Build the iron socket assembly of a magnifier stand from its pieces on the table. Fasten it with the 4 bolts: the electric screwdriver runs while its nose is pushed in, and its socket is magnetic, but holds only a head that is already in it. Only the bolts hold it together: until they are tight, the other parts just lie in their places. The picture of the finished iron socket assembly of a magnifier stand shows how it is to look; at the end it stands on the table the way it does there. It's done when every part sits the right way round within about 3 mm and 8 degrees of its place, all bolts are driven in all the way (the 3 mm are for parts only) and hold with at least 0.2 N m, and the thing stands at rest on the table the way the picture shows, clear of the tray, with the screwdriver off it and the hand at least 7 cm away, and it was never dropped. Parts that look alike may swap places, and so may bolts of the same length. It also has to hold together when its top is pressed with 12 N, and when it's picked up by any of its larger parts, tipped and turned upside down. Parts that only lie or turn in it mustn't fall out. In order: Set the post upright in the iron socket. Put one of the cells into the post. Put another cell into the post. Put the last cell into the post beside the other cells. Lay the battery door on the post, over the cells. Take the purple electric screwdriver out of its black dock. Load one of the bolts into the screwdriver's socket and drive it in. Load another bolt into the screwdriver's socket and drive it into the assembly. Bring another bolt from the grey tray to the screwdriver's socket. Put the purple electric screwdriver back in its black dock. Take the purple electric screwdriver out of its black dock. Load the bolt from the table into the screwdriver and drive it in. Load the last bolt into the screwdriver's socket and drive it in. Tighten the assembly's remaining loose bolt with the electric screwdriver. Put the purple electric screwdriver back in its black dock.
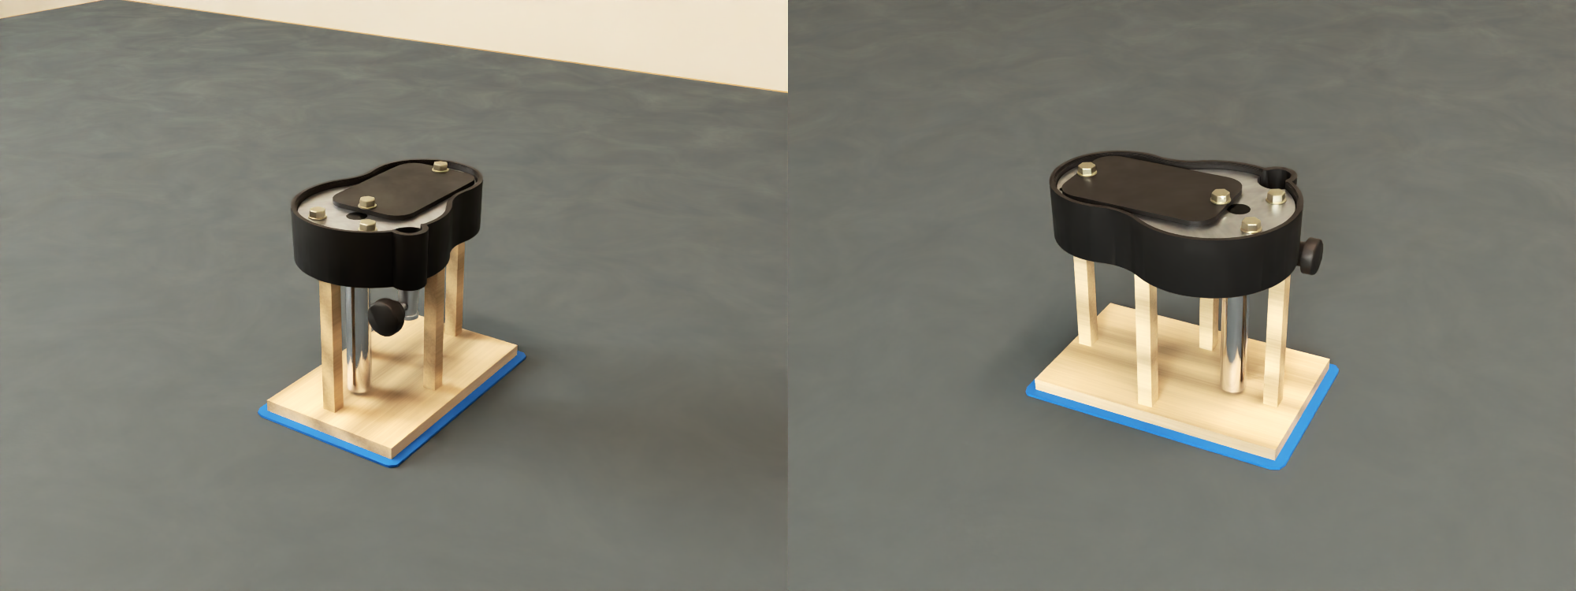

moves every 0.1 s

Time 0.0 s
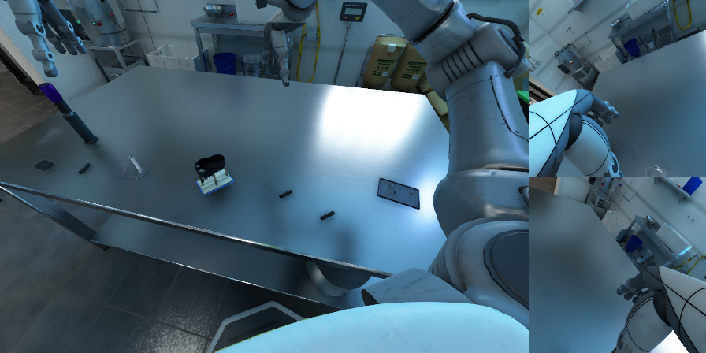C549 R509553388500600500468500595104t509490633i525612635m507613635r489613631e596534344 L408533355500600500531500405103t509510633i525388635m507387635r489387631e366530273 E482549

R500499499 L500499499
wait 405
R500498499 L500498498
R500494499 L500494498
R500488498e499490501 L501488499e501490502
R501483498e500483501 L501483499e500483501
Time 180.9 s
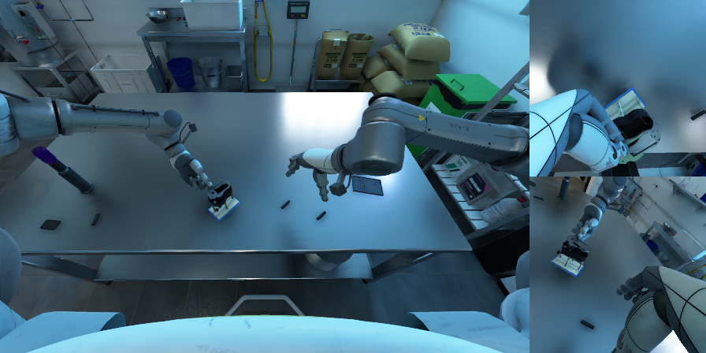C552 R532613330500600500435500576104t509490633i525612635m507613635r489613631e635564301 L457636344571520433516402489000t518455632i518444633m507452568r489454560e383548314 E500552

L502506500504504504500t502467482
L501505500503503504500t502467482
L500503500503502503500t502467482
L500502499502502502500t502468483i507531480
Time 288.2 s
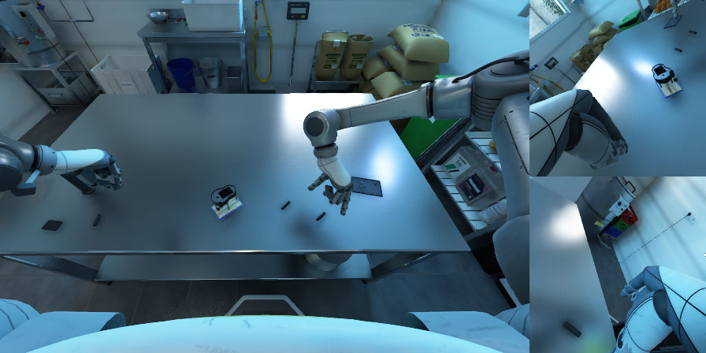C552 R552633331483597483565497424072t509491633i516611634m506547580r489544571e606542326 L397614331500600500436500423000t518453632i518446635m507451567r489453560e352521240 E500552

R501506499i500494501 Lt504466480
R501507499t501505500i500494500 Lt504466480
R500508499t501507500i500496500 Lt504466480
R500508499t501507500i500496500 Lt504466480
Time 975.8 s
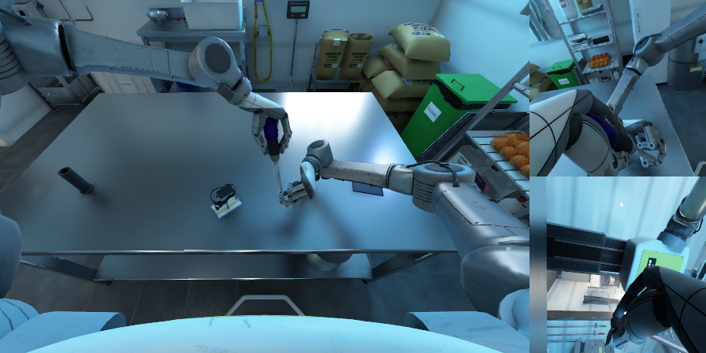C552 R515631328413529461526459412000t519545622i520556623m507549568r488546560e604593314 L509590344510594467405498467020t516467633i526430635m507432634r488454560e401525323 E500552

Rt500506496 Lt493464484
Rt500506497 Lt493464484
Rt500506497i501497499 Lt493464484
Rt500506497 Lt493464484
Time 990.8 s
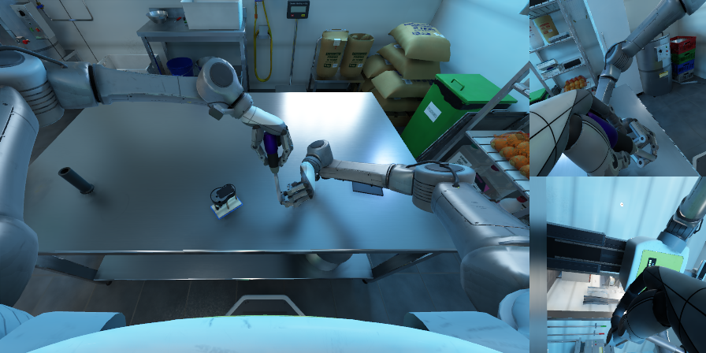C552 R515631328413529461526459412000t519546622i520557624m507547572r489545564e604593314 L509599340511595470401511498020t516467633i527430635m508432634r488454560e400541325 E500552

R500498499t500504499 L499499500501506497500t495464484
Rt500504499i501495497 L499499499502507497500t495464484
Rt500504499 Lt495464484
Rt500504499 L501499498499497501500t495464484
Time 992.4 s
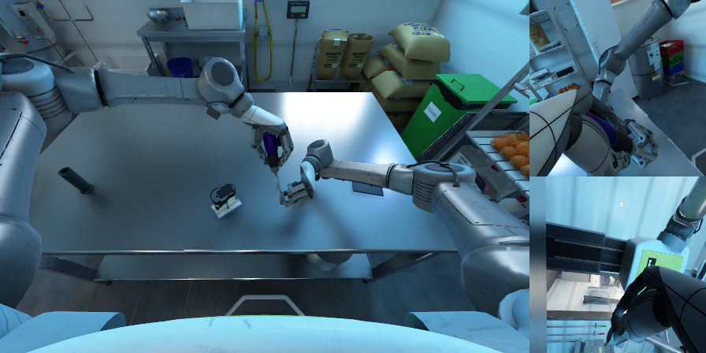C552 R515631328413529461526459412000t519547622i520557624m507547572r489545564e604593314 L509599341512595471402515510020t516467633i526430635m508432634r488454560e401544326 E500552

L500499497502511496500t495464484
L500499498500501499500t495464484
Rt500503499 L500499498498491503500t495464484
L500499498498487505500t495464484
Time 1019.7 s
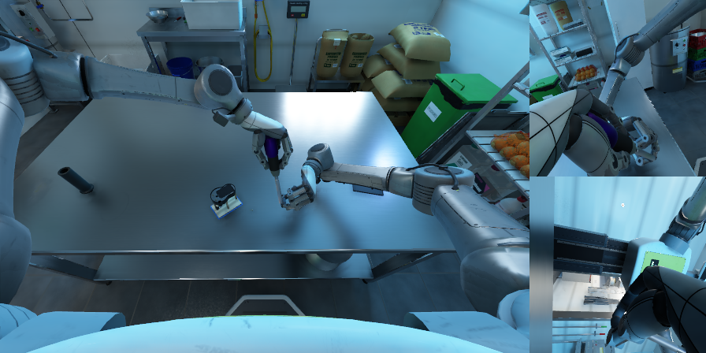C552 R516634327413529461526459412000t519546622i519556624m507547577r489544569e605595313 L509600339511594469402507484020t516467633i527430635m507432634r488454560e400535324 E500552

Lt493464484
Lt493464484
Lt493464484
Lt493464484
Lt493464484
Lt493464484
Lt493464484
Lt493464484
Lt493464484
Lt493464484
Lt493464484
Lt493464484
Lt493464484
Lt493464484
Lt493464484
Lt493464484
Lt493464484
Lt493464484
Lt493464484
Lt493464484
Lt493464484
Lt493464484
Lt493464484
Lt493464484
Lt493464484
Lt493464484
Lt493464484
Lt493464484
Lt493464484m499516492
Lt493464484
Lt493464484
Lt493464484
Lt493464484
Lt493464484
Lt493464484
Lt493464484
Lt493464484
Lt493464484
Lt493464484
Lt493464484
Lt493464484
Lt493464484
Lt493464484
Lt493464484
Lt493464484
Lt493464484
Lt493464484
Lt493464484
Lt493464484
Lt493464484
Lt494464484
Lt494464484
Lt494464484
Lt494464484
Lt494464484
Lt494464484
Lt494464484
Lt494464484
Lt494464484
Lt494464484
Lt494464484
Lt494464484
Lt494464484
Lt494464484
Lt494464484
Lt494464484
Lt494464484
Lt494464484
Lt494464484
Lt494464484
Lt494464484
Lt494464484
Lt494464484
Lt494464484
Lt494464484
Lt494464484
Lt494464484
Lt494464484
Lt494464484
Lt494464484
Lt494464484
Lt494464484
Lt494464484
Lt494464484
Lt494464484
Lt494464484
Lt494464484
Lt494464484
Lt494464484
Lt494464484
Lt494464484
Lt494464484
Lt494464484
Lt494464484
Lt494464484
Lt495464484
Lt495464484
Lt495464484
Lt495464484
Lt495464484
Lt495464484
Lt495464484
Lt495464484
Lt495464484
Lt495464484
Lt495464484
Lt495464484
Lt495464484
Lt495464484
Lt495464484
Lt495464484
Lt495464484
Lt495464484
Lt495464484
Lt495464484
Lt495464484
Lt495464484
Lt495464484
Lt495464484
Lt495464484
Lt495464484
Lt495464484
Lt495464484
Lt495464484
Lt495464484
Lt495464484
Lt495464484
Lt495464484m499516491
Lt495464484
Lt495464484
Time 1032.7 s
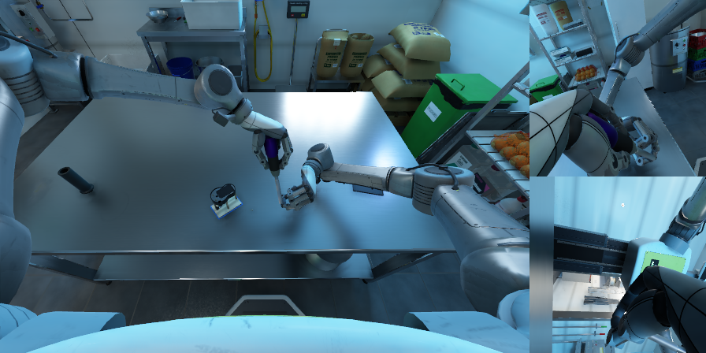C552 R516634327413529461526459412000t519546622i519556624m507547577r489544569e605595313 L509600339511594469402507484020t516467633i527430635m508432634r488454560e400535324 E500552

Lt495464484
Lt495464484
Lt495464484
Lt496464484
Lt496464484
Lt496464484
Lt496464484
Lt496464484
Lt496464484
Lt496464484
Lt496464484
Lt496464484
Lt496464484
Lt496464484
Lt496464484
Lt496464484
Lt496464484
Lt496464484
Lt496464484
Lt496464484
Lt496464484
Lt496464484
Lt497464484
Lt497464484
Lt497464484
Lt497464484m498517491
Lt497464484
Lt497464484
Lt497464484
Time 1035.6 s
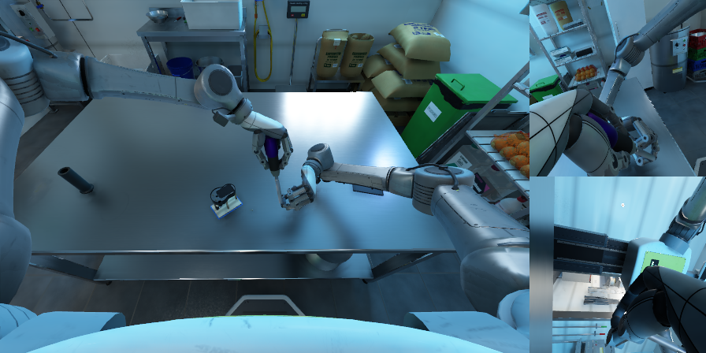C552 R516634327413529461526459412000t519546622i519556624m507547577r489544569e605595313 L509600339511594469402507484020t516467633i527430635m507432634r488454560e400535324 E500552

Lt497464484
Lt497464484i496519493
Lt497464484
Lt497464484
Lt497464484
Lt497464484
Lt497464484
Lt497464484
Lt497464484
Lt497464484
Lt497464484
Lt497464484
Lt497464484
Lt497464484
Lt497464484
Lt497464484
Lt497464484
Lt497464484
Lt497464484
Lt497464484
Lt497464484
Lt497464484
Lt497464484
Lt497464484
Lt497464484
Lt497464484
Lt497464484
Lt497464485
Lt497464485
Lt497464484
Lt497464484
Lt497464484
Lt497464484
Lt497464484
Lt497464484
Lt497464484
Lt497464484
Lt497464484
Lt497464484
Lt497464484
Lt497464484
Lt497464484
Lt497464484
Lt497464484
Lt497464484
Lt497464484
Lt497464484
Lt497464484
Lt497464484
Lt497464484
Lt497464484
Lt497464484
Lt497464484
Lt497464484
Lt497464484
Lt497464484
Lt497464484
Lt497464484
Lt497464484
Lt497464484
Lt497464484
Lt497464484
Lt497464484
Lt497464484
Rt501503499i501496498 Lt497464484
R499499499503499500500t501509497i502491495r500500499 L499495500t497464484
R497499499507498500500t502514494i503487492m500500498r500501497 L497490502t497464484
R496500499512496499500t501513494m500500497r500500497 L494486505t497464484
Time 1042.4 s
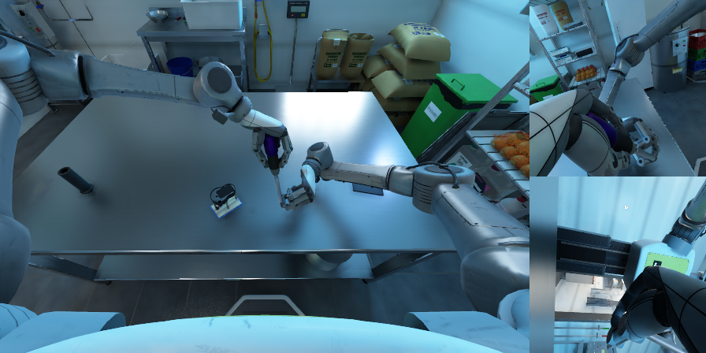C552 R515634327413531461527464411000t519547622i520555624m507547576r489544568e604594313 L509599340511594469402506484020t516467633i527430635m507432634r488454560e399534324 E500552

R495501500516495499500t501510495i502490494m500500497r500501497 L490484508500499501500t497464484
R495501501518494499500t501509496 L480484512501497502500t497464484
R495501501518493499500t501512495i502488493 L471487516501496502500t497464484
R495501501517493499500t501509496i501491495m500500501r500500501 L462490518501495503500t497464484
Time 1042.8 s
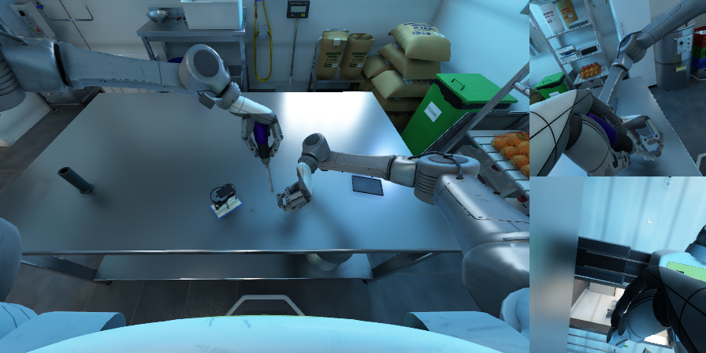C552 R513636327417541463535486407000t519547622i521555624m507547573r489545565e604588317 L501593345510595470402505480020t516467633i527430635m507432634r488454560e394530321 E500552

R494501501517493499500t500504498i499495497m500500504r500499504 L457493520501493504500t497464484
R494501500517492499500t499496500i498503500m499500506r500499506 L455494520501493504500t497464484
R495502500517492499500t500499500i499501500m499500502r500499505 L455494518502493504500t497464484
R495502501517492499500t499496500i499504500m500500502 L455494517502493504500t497464484
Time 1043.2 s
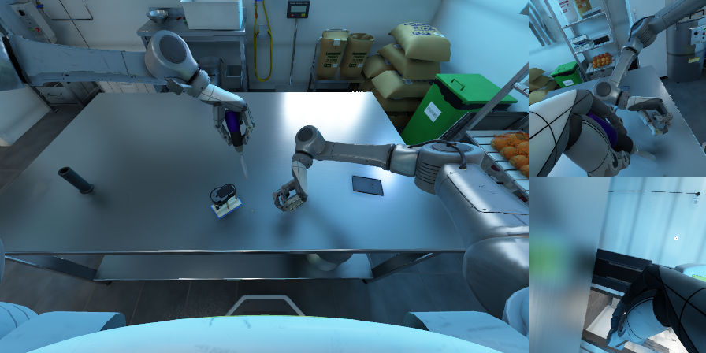C552 R511637328421551465545510411000t519545622i520557624m507547578r489544570e603582320 L482591354509596473405500470020t516467633i527430635m507432634r488454560e384527312 E500552

R495501500517491499500t500498500i500502500m500500502 L455495517502493504500t497464484
R495501500516490498500t499496500i499504500 L455495517501493504500t497464484
R496501500516490498500t500499500i500501500 L454494517501493504500t497464484
R496501500516490498500t499497500i499503500 L454494517502492504500t497464484e487494485
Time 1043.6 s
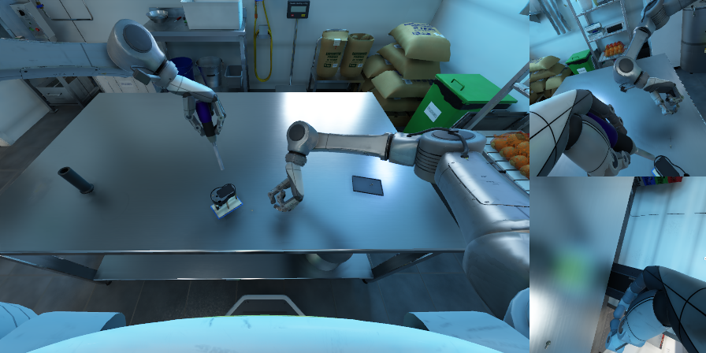C552 R509639329427561468558529424000t518541622i519560624m507547580r489544571e601576323 L461589362506597476409496460020t516467633i527430635m507432634r488454560e376525304 E500552

R495501500516490498500t500499500i500501500 L454495515502492504500t497464484
R495502500515489498500t500498500i500502500 L454494513502493504500t497464484
R496502501515489498500 L453495512502493503500t497464484
R496501500515489497500 L452495512502492503500t497464484
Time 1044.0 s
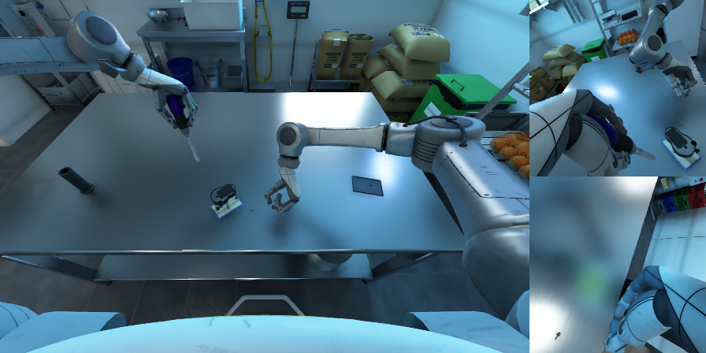C552 R507641330434569472569543443000t518540622i519561624m507547580r489544571e597571327 L440588369505598479414493449020t516467633i527430635m507432634r488454560e370524297 E500552

R496501500514488497500t500499500i500501500 L452496510502492504500t497464484
R495501500514488497500 L453496508502492504500t497464484
R495502500514488497500t500499500e485485509 L454496507503492504500t497464484
R496502500513487497500i499501500 L453498505503492504500t497464484e493499488
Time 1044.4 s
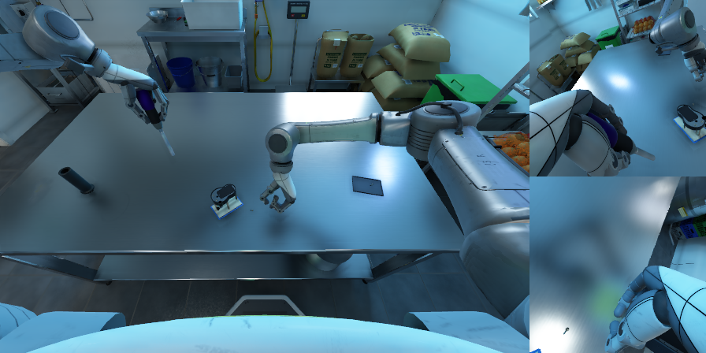C552 R505642330441578477580550466000t518539622i519562624m507547580r489544571e592564330 L419587373502598483421491439020t516467633i527430635m507432634r488454560e366524289 E500552

R496501500513487497500t500499500 L452500503502492503500t497464484
R496501500513487497500 L451500501502492503500t497464484
R495502500512486497500i500501500 L451501498502492504500t497464484
R495502500512486496500 L451500497503492504500t497464484
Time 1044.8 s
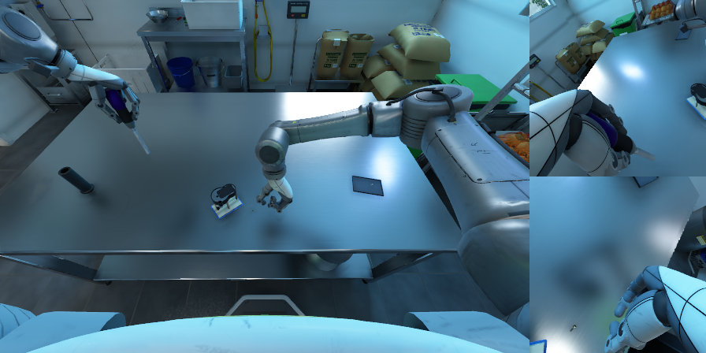C552 R504643331449584480586551493001t518538622i519563624m507547580r489544571e586559333 L397588374500599485430490429020t516467633i527430635m507432634r488454560e362524282 E500552

R495502500512486496500t500499500i500501500 L450501495503492503500t497464484
R495502500511486496500 L451501494503492503500t497464484
R495502501511485496500i500501500 L454501493503491503500t497464484
R496502500511485496500 L455501492502492503500t497464484
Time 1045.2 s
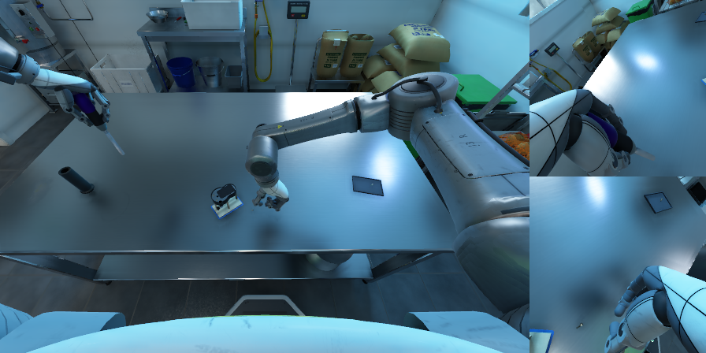C552 R502645332457589485587546517002t517537622i519564624m507547580r489544571e578555335 L378590373498599489438490422020t516467633i527430635m507432634r488454560e358525275 E500552

R496502500510485495500t500499500 L452501490502492503500t497464484
R495503500510485495500 L452501489503492503500t497464484e496501489
R495503499510485495500i500501500 L453502487503492503500t497464484
R495502500509485495500 L454503487503492503500t497464484
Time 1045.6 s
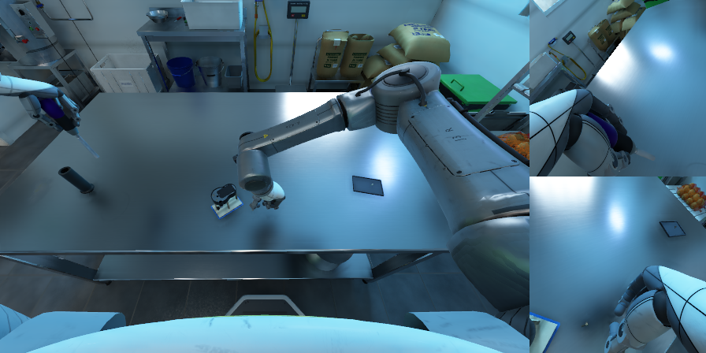C552 R500647332467594490582534546003t517536622i519565624m507547580r489544571e569551337 L354591369495600493450491414019t516467633i527430635m507432634r488454560e356526268 E500552

R495502500508484495500 L454505487503492503500t497464484
R496503500508484495500i499501500 L454505486503492503500t497464484
R496503500508484494500t500499500 L455506486503492502500t497464484
R495502500508484494500 L463504487502493502500t497464484
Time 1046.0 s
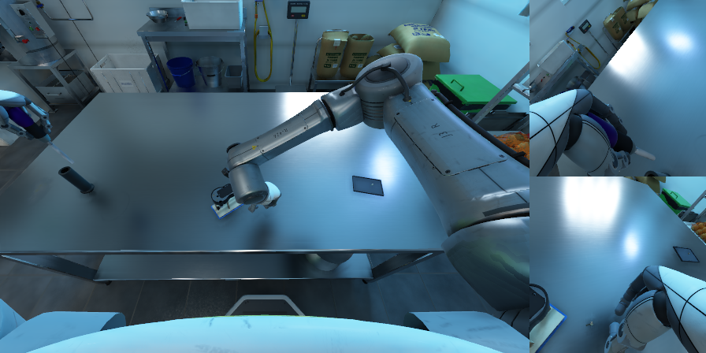C552 R498648333477597494570521568004t517536622i518566624m507547580r489544571e560549337 L333595363493600496461494408019t516467633i527430635m507432634r488454560e354528264 E500552

R494502500507484494500 L473502490501495502500t497464484
R495503500507484494500 L486499494t497464484
R496503501506484494500 L497498498501499501500t497464484
R496503500506484494500 L501497499t497464484
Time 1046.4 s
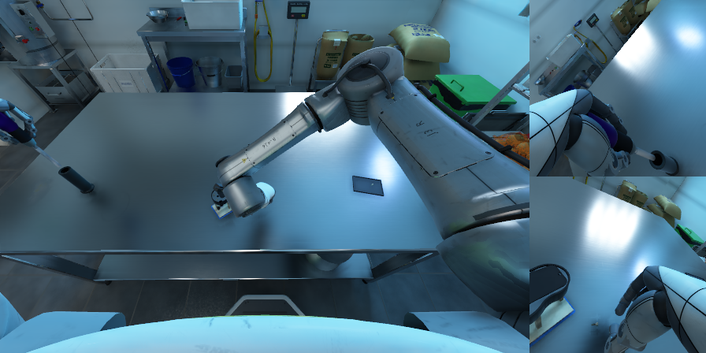C552 R496650334487599500552507585005t517536622i518566624m507547580r489544571e552546337 L325596361492600497466494406019t516467633i527430635m507432634r488454560e354529263 E500552

R495502500506484494500 Lt497464484
R496501500505486494500 Lt497464484
R497501499503489496500 Lt497464484
R499501499502494498500 Lt497464484
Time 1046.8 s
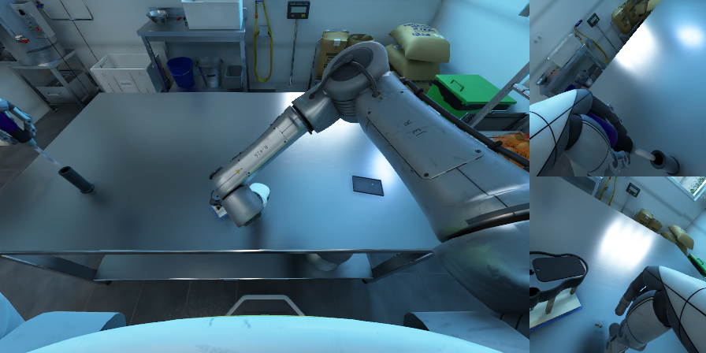C552 R494651335495600504534498594005t517536622i518566624m507547580r489544571e545544336 L325596361492600497466495406019t516467633i527430635m507432634r488454560e354529263 E500552

Lt497464484
Lt497464484
Lt497464484
Lt497464484
Lt497464484
Lt497464484
Lt497464484
Lt497464484
Lt497464484
Lt497464484
Lt497464484
Lt497464484
Lt497464484
Lt497464484
Lt497464484
Lt497464484
Lt497464484
Lt497464484
Lt497464484
Lt497464484
Lt497464484
Lt497464484
Lt497464484
Lt497464484
Lt497464484
Lt497464484
Lt497464484
Lt497464484
Lt497464484
Lt497464484
Lt497464484
Lt497464484
Lt497464484
Lt497464484
Lt497464484
Lt497464484
Lt497464484
Lt497464484
Lt497464484
Lt497464484
Lt497464484
Lt497464484
Lt497464484
Lt497464484
Lt497464484
Lt497464484
Lt497464484
Lt497464484
Lt497464484
Lt497464484
Lt497464484
Lt497464484
Lt497464484
Lt497464484
Lt497464484
Lt497464484
Lt497464484
Lt497464484
Lt497464484
Lt497464484
Lt497464484
Lt497464484
Lt497464484
Lt497464484
Lt497464484
Lt497464484
Lt497464484
Lt497464484
Lt497464484
Lt497464484
Lt497464484
Lt497464484
Lt497464484
Lt497464484
Lt497464484
Lt497464484
Lt497464484
Lt497464484
Lt497464484
Lt497464484
Lt497464484
Lt497464484
Lt497464484
Lt497464484
Lt497464484
Lt497464484
Lt497464484
Lt497464484
Lt497464484
Lt497464484
Lt497464484m499516492
Lt497464484
Lt497464484
Lt497464484
Lt497464484
Lt497464484
Lt497464484
Lt497464484
Lt497464484
Lt497464484
Lt497464484
Lt497464484
Lt497464484
Lt497464484
Lt497464484
Lt497464484
Lt497464484
Lt497464484
Lt497464484
Lt497464484
Lt497464484
Lt497464484
Lt497464484
Lt497464484
Lt497464484
Lt497464484
Lt497464484
Lt497464484
Lt497464484
Lt497464484
Lt497464484
Lt497464484
Lt497464484
Lt497464484
Lt497464484
Lt497464484
Lt497464484
Lt497464484
Lt497464484
Lt497464484
Lt497464484
Lt497464484
L502501499t497464484
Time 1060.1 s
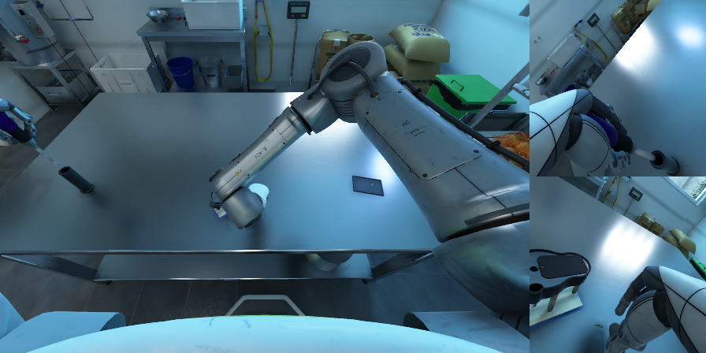C552 R494651335495600505532497595005t517536622i518566624m507547580r489544571e545544335 L325596361492600497466494406019t516467633i527430635m507432634r488454560e354529263 E500552

L502506498499500500500t497464484
L502515498t497464484
L502525499t497464484
R501499499 L502532499t497464484
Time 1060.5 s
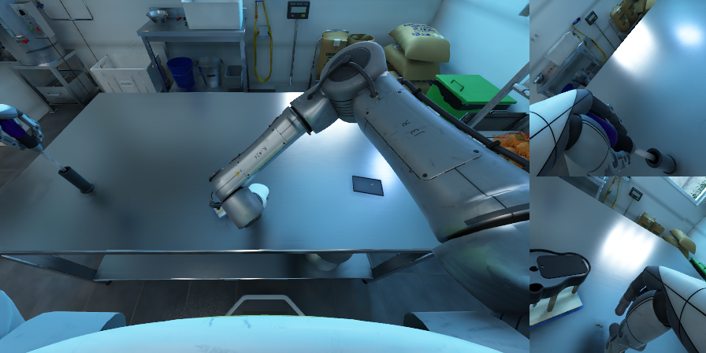C552 R494651335495600505532497595005t517536622i518566624m507547580r489544571e545544336 L325603361492600496466494406019t516467633i527430635m507432634r488454560e354532264 E500552

L502535498500500500500t497464484
L501534498t497464484
L501533498t497464484
L501528498t497464484e501515510
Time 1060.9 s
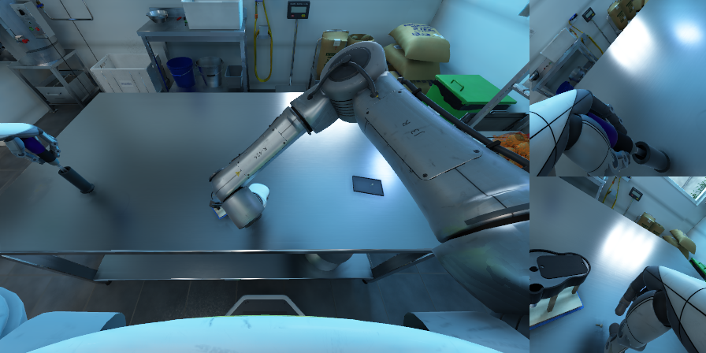C552 R494651335495600505532497595005t517536622i518566624m507547580r489544571e545544335 L326619361492600496466493406019t516467633i527430635m507432634r488454560e354539267 E500552

L501520498t497464484
L501512498t497464484
L501507498t497464484
L501504499t497464484
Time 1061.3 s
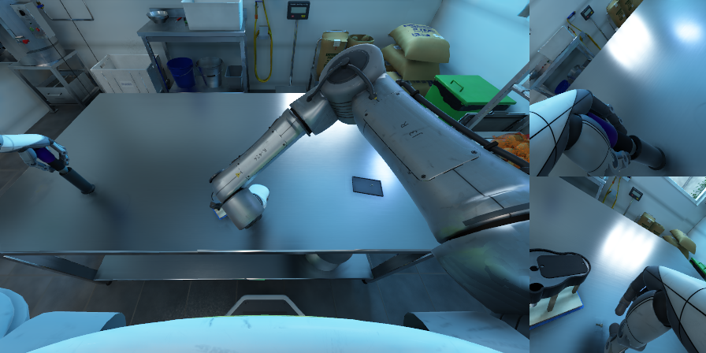C552 R494652334495600505532497595005t517536622i518566624m507547580r489544571e545545335 L325628361492600496466493406019t516467633i527430635m507432634r488454560e354543268 E500552

L502502499t497464484
L501500499t497464484
Lt497464484
Lt497464484
Lt497464484
Lt497464484
Lt497464484
Lt497464484
Lt497464484
Lt497464484
Lt497464484
Lt497464484
Lt497464484
Lt497464484
Lt497464484
Lt497464484
Lt497464484
Lt497464484
Lt497464484
Lt497464484
Lt497464484
Lt497464484
Lt497464484
Lt497464484
Lt497464484
Lt497464484
Lt497464484
Lt497464484
Lt497464484
Lt497464484
Lt497464484
Lt497464484
Lt497464484
Lt497464484
Lt497464484
Lt497464484
Lt497464484
Lt497464484
Lt497464484
Lt497464484
Lt497464484
Lt497464484
Lt497464484
Lt497464484
Lt497464484
Lt497464484
Lt497464484
Lt497464484
Lt497464484
Lt497464484
Lt497464483
Lt497464483
L501499498t499469487i497514495m499512494
